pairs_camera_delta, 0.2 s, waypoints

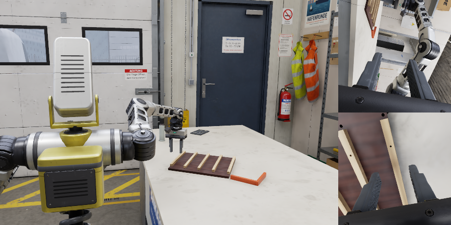R 38 208 1489, 0 98 18, -94 -6 34, 45. L -453 151 1260, 98 -3 19, 0 -98 -17, 40. Base. Camera 1301, 0 -98 -17

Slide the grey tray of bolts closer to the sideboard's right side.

R: position x=-2 y=-19 z=-7 rotation rx=-0.2 ry=+0.0 rz=+0.0 grip=+4 | L: position x=+0 y=+0 z=+0 rotation rx=-0.1 ry=+0.0 rz=+0.0 | base forward=+0 left=+0 turn_left=+0.0
